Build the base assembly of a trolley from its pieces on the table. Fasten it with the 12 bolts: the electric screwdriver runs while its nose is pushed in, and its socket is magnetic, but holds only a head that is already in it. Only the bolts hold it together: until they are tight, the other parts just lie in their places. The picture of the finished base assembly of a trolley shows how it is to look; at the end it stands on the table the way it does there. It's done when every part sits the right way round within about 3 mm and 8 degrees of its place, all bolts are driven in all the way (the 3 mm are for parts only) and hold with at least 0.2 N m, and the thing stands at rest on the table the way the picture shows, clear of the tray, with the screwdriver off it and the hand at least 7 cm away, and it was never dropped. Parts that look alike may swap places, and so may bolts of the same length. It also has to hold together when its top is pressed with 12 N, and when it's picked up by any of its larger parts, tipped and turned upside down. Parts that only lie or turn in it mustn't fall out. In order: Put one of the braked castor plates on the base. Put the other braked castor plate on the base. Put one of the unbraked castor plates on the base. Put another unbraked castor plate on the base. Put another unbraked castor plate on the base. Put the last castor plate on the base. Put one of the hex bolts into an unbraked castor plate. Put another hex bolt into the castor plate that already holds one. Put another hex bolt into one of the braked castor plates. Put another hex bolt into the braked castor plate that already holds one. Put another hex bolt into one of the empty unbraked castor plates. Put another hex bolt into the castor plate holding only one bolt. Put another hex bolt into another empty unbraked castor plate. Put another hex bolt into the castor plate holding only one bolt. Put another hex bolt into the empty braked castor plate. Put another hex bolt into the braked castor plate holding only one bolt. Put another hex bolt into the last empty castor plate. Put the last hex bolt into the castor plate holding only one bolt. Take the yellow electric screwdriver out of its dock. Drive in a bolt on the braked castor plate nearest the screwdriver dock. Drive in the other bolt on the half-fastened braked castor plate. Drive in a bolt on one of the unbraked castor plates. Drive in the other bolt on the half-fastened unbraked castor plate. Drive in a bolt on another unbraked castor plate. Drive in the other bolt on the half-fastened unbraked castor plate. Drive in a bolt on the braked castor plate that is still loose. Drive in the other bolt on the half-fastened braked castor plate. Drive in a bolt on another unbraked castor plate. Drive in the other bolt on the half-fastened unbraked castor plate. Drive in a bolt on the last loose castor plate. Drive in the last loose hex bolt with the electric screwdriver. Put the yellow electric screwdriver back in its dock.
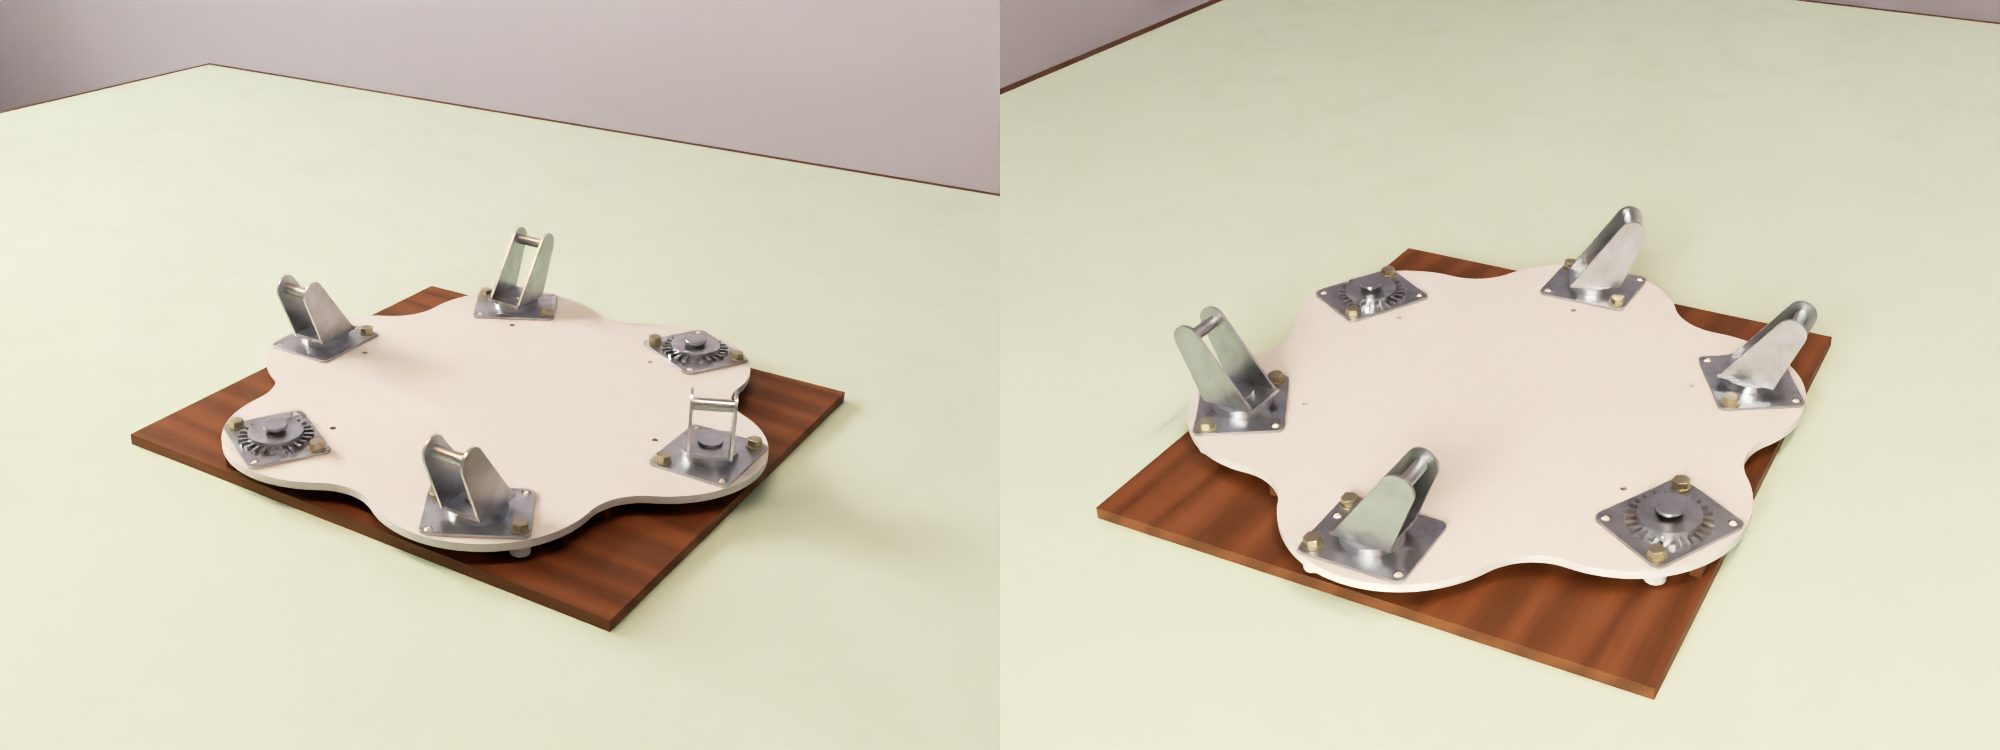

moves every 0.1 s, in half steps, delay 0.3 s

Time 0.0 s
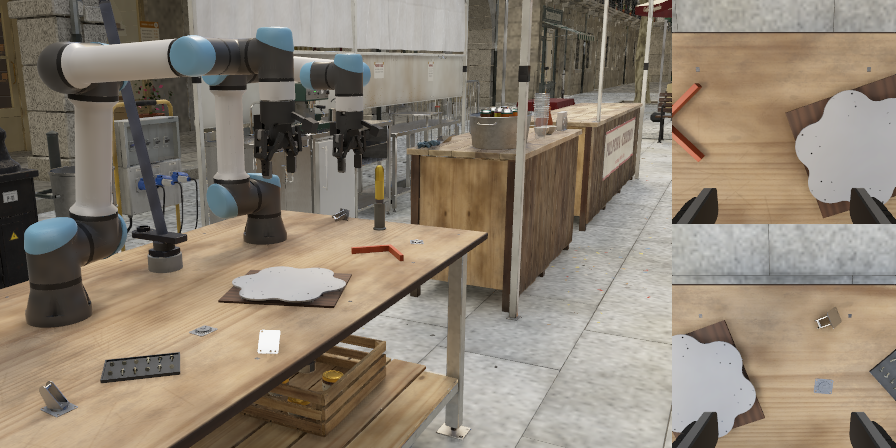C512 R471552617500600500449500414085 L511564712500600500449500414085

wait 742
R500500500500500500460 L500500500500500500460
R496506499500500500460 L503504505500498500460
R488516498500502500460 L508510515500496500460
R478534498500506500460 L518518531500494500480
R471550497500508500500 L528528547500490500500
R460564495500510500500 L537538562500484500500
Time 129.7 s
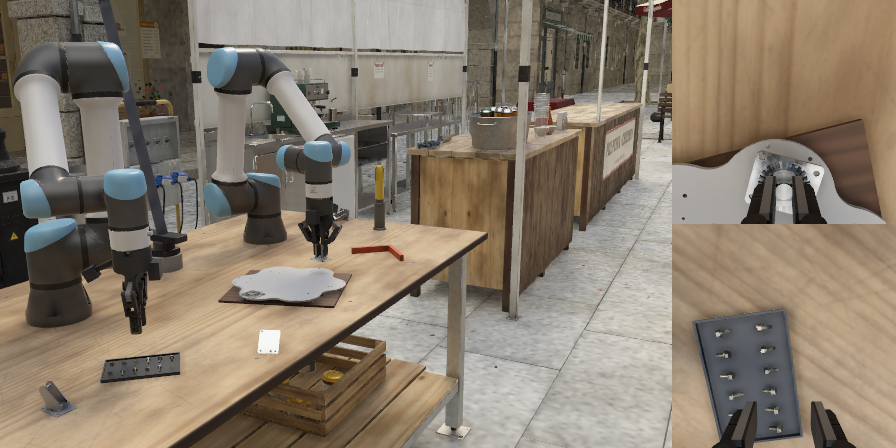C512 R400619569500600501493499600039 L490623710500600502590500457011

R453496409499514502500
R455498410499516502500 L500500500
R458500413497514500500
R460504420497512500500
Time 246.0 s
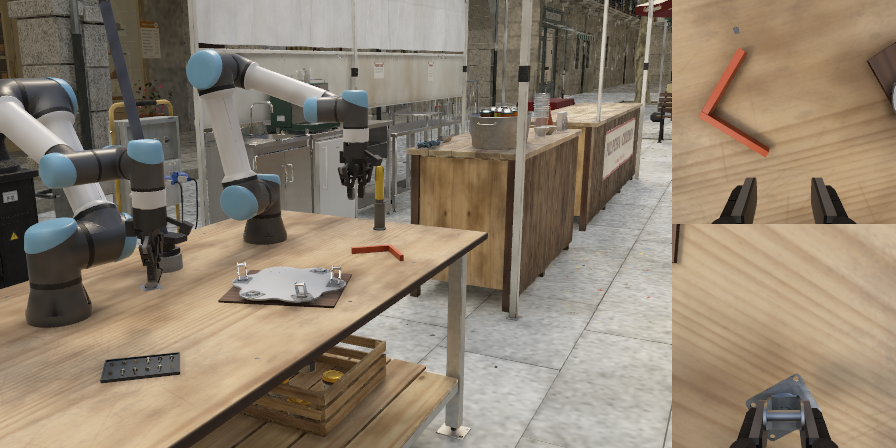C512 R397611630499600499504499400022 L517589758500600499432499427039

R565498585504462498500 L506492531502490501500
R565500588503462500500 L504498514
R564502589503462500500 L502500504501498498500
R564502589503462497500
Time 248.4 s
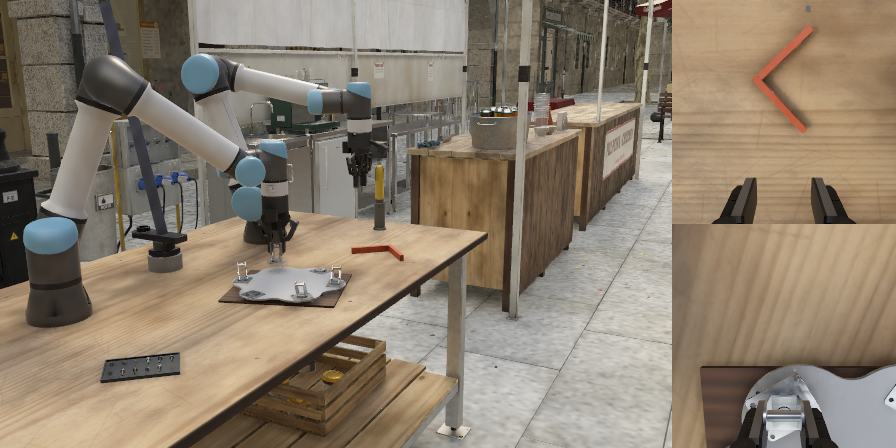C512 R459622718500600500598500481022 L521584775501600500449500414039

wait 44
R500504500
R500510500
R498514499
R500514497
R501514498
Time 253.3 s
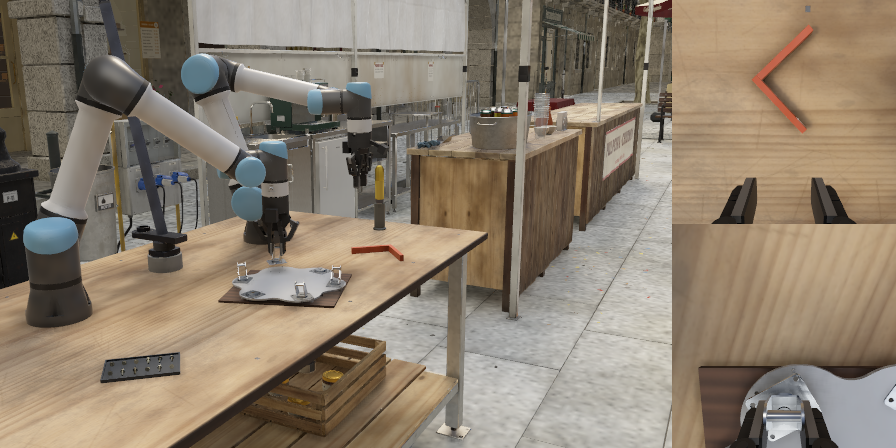C512 R459622717500600500598500481022 L521584775500600500449500414039

R500512500
R499508502
R499504502
R498504499
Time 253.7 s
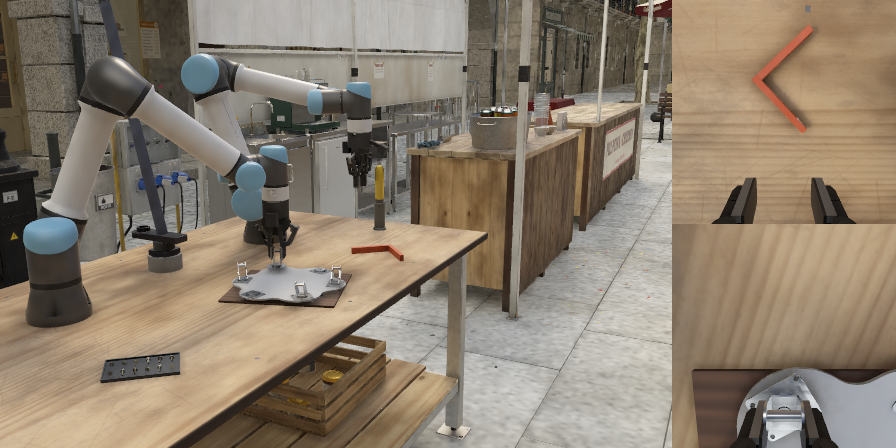C512 R459626717500600500598500481022 L521584775500600500449500414039

R500504497
R501504498
R500502500
hold
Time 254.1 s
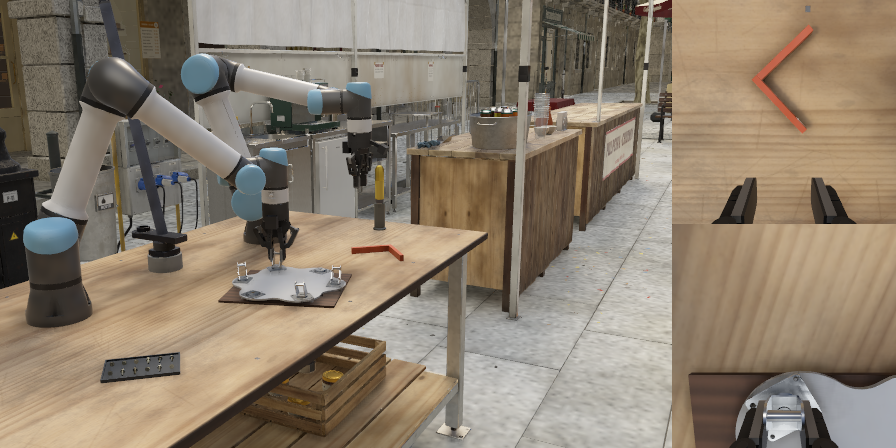C512 R458627717500600500598500481022 L521584775500600500449500414039

hold
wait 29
R500502500500500500517
hold
hold
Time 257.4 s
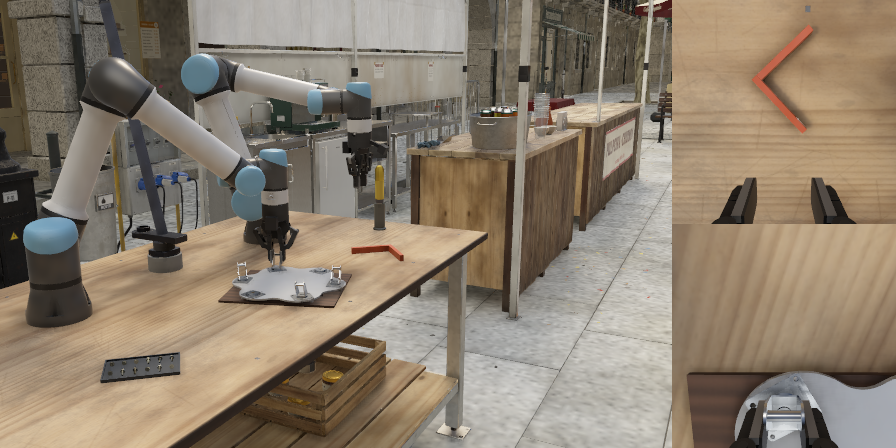C512 R458628717500600500598500481022 L521584775500600500449500414039

hold
hold
hold
hold
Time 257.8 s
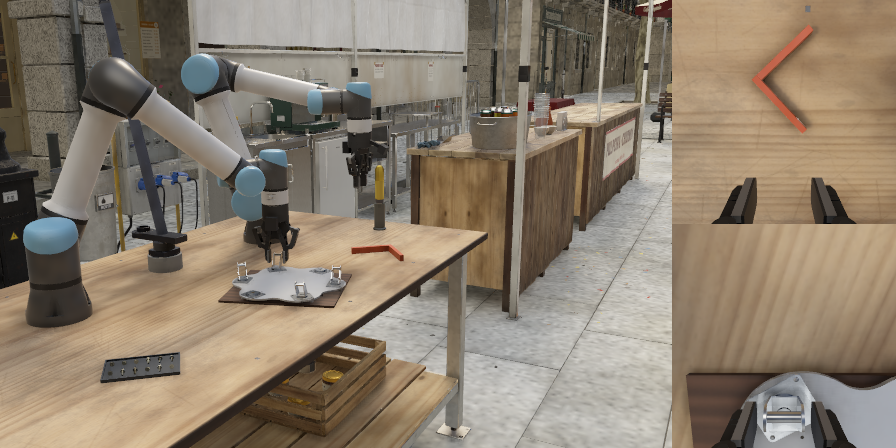C512 R458628717500600500598500481039 L521584775500600500449500414039

R500494500
R500486500
R500472497
R499460494
R497454487500504500500
R492458478499512502500
R486468460500522500500
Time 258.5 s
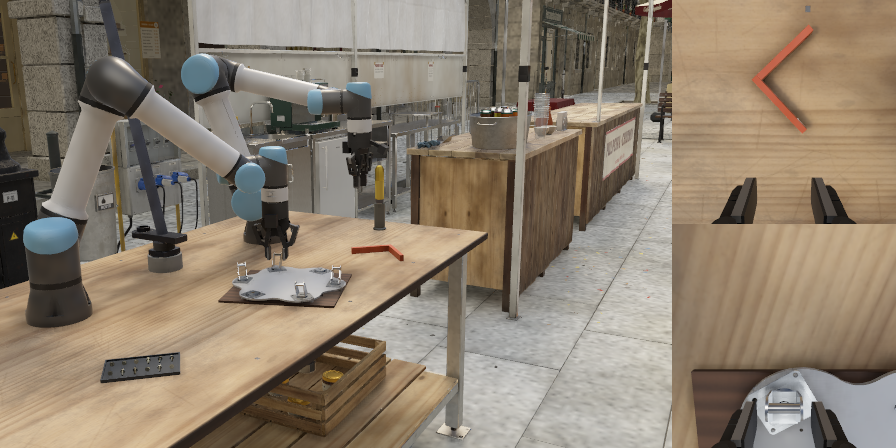C512 R458625717500600500598500481039 L521584775500600500449500414039

R479482441500532500500
R472494424499540502500
R466504412499544502470
R466510407497546500500
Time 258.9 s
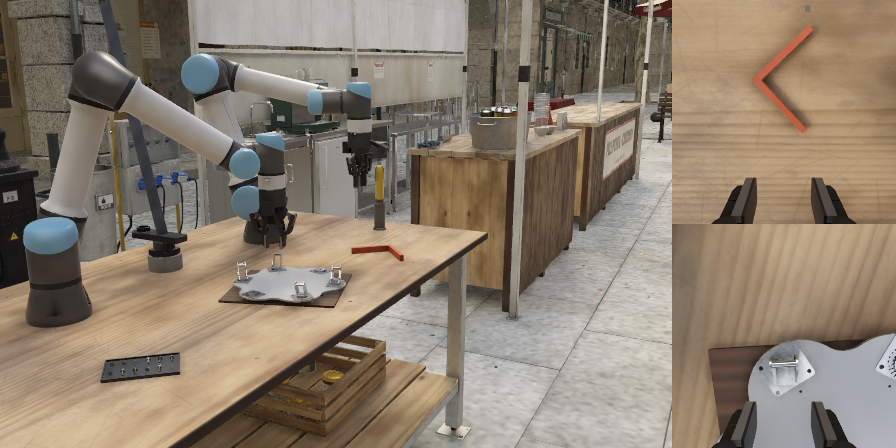C512 R457616712500600500596500472039 L521584775500600500449500414039

R469510406497548500500
R472508406497548500500
R473506407497548500500
R473502407497548500500
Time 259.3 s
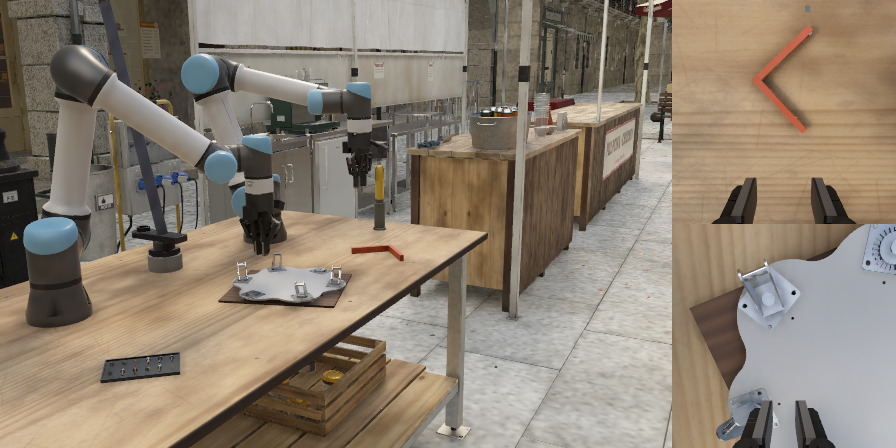C512 R449616693500600500582500443005 L521584775500600500449500414039

R472502409499546502500
R470506408497546500500
R471510403497548500500
R473510404498548499500
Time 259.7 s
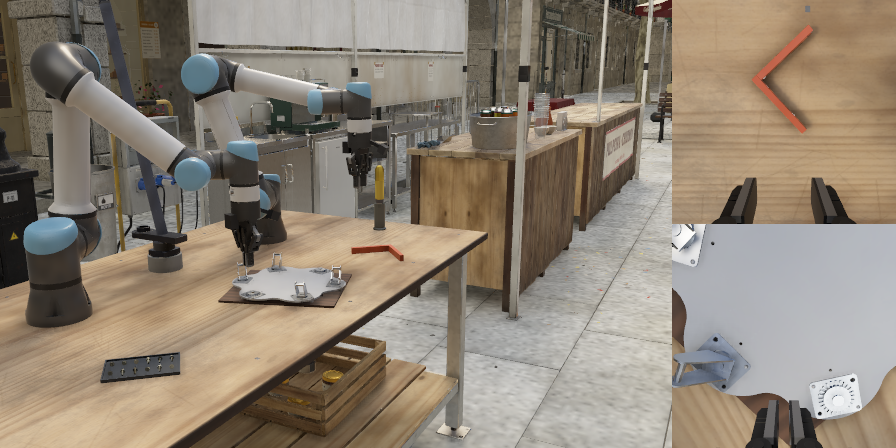C512 R443617673500600499555499417007 L521584775500600500449500414039

R474510406498548499500
R472510406497548500500
R472508406497548500500
R467506405497548500500
